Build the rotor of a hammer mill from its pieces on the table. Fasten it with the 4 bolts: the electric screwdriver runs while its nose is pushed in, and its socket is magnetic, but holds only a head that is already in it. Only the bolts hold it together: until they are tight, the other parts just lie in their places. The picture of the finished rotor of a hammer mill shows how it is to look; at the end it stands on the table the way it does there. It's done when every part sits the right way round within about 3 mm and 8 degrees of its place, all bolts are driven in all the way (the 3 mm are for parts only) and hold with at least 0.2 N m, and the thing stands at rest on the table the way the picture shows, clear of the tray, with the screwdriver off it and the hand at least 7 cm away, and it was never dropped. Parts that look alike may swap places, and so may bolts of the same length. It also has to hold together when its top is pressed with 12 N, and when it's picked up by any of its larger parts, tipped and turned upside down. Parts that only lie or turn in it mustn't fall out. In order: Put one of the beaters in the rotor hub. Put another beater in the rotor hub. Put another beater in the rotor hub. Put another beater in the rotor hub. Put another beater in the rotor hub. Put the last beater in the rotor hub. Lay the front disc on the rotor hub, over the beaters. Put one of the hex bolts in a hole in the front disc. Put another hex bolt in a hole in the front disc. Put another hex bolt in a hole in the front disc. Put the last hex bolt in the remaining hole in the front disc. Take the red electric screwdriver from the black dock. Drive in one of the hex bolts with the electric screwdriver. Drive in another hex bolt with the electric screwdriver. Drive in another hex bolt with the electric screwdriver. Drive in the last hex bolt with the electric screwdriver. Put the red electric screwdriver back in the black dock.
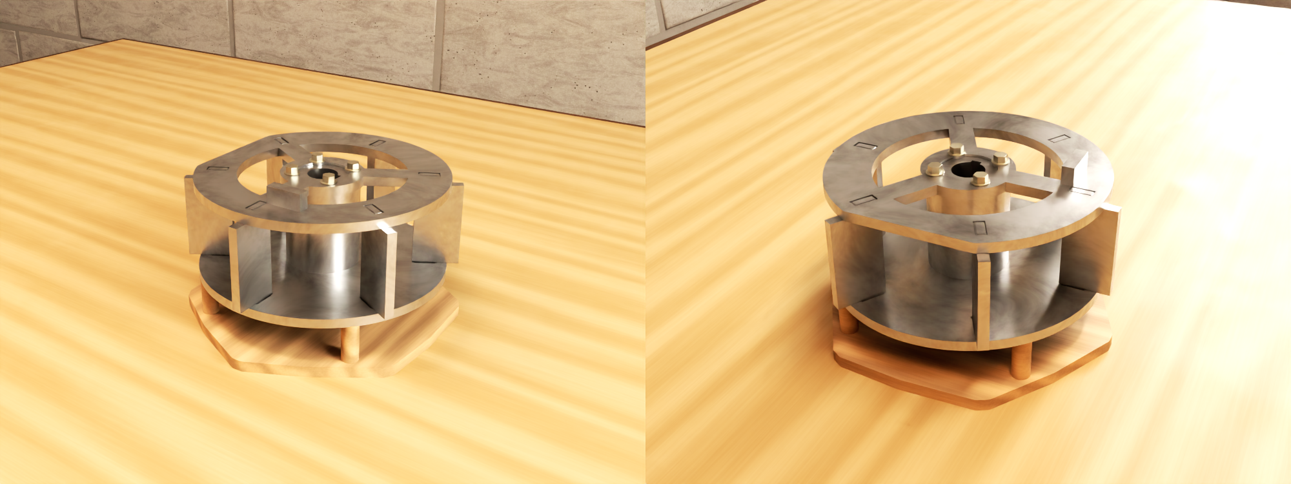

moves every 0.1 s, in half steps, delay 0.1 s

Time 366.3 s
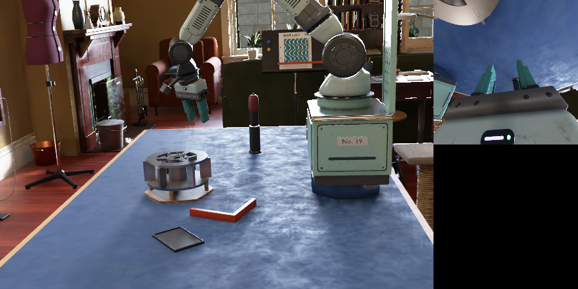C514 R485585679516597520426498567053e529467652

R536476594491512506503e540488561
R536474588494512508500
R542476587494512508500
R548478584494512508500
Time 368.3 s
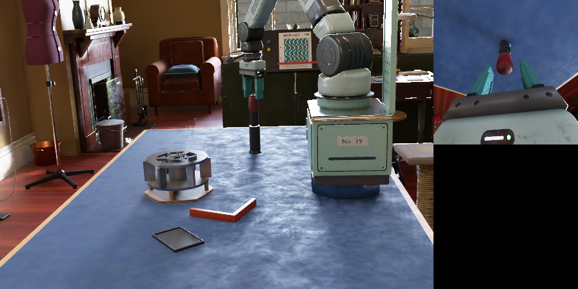C514 R530580738500600500446500584058e561466687

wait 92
R500504498
R500518498
R500534498
R502546498
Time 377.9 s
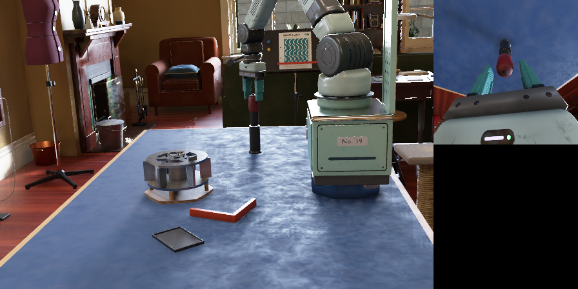C514 R530584738500600500446500584058e560467688

R501548496
R500542498
R498532498
R498522500
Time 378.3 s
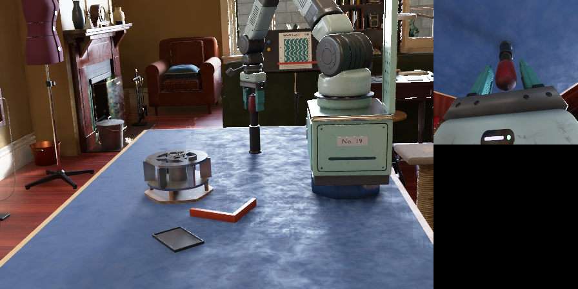C514 R530592737500600500446500584058e557472692

R498512500e504506509
hold
hold
hold
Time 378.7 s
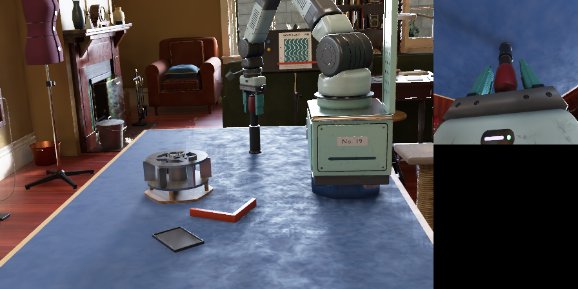C514 R530594737500600500446500584058e558473693

R500500500500500500460
R502500500500500500460
R502500500500500500460
R500500500500500500460
R500500500500500500463
hold
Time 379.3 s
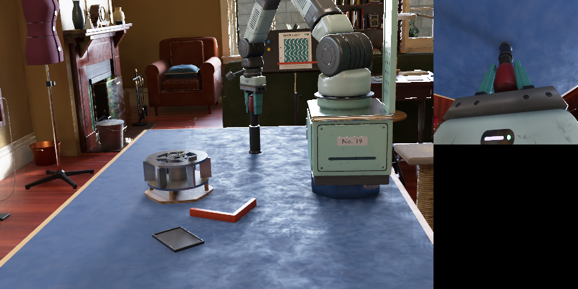C514 R530594737500600500446500584037e558473693

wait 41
R500496500
R500480500
R502456500
R502426500
R504406499
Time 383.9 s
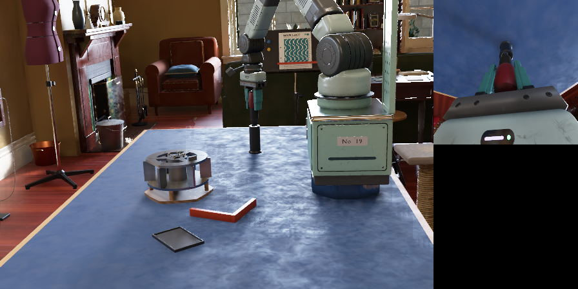C514 R531586737500600500446500584037e560468689

R502394500
R497394497500498500500
R483402481500492500500
R467416462502488498500
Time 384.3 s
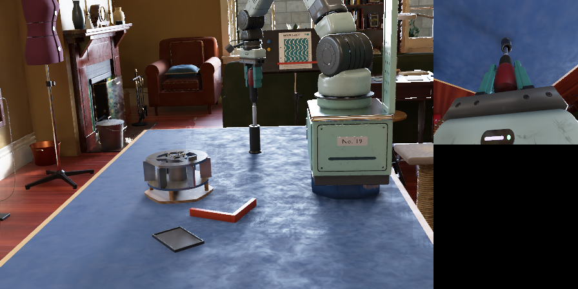C514 R530565736500600500444500583037e564459678

R451444439502484498500
R442470423503482495500e494478454
R437488414503482495500
R435494412503484495500
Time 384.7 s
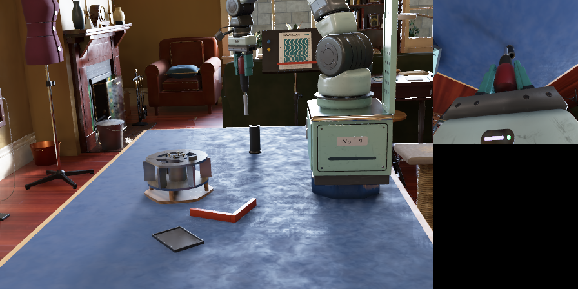C514 R519557721503600503435500576037e563454668

R432492409503484497500
R433492411503482497500
R434498416503482497500
R436504416503480495500
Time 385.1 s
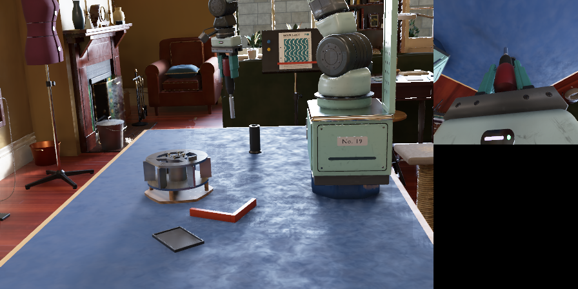C514 R506557703505600506426500567037e559453661

R437504412502476498500
R438502407502474498500
R440502405500470500500
R442500406498468500500
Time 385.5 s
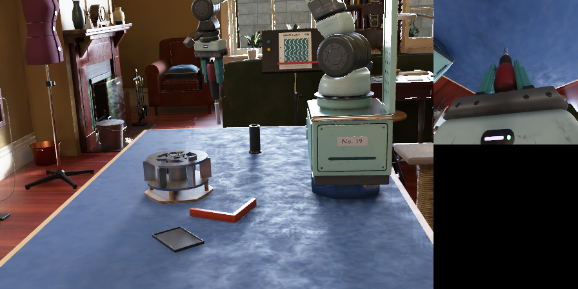C514 R493558684506600508415500552037e553453655

R442500406497468503500e479506488
R445502410497472503500
R443502410495476503500
R441502411493478504500
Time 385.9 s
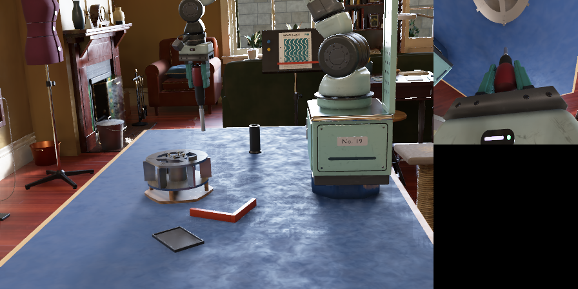C514 R482558665502600507406500534037e548455652

R439502409492478502500
R441504413492480502500
R451512419494480501500
R463518437495484503500
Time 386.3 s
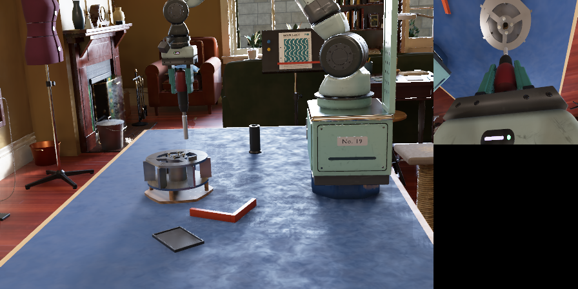C514 R471560647501600502402501519037e540459649

R478520456496486501500
R489516478498492500500
R496510493500496500500
hold
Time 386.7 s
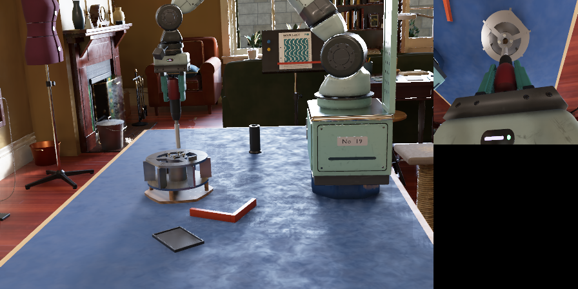C514 R468564640500600500401500513037e536461648

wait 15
R500500500
R500504498
R500508498
R500510500
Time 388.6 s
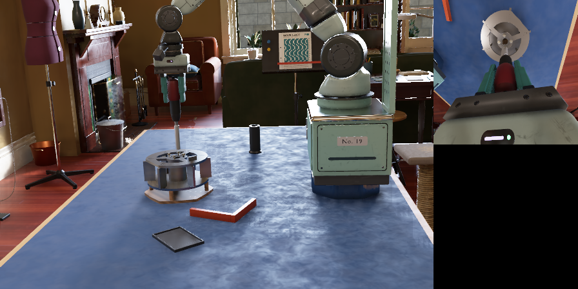C514 R468564640500600500401500512037e535461648

R500510500
R500510500
R500512500
hold
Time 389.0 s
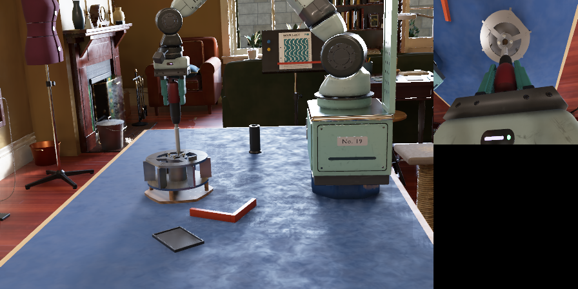C514 R467566640500600500401500513037e535462648

hold
hold
hold
R500504500
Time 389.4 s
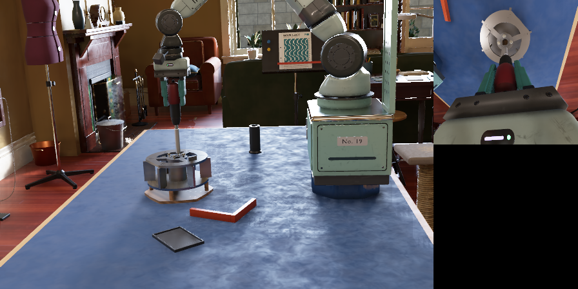C514 R468567640500600500401500513037e535462648

R500506500
R500508500
hold
hold
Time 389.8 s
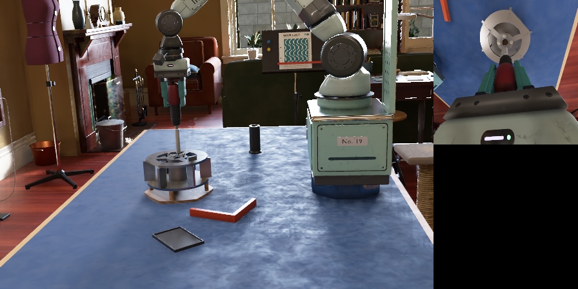C514 R468567640500600500401500512037e534462648

R500508500
hold
hold
hold
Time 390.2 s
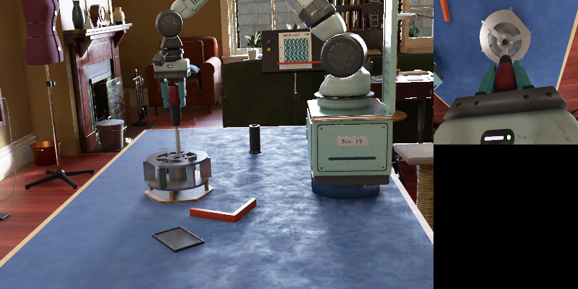C514 R468567640500600500401500512037e534462648

R500508500
hold
hold
hold
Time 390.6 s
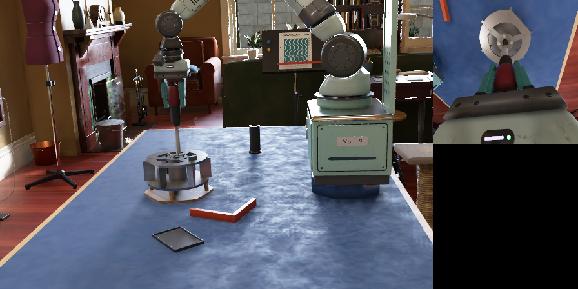C514 R468568640500600500401500512037e534463648

R500508500
hold
hold
hold
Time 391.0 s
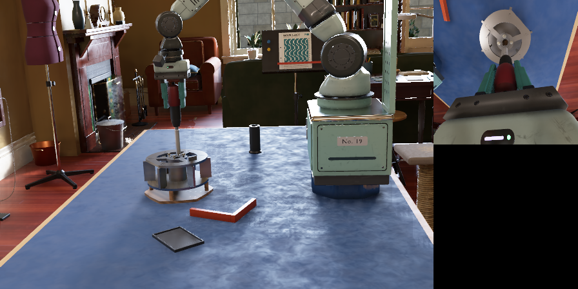C514 R468568640500600500401500512037e534463648

R500508500
hold
hold
hold
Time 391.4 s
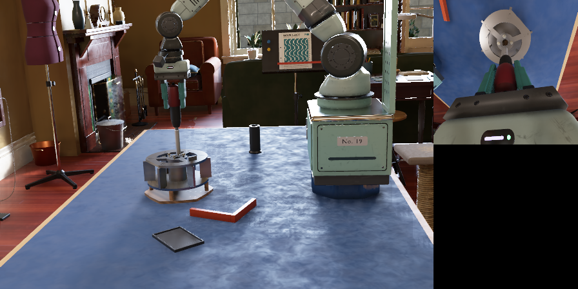C514 R468568640500600500401500512037e534463648

R500508500
hold
hold
hold
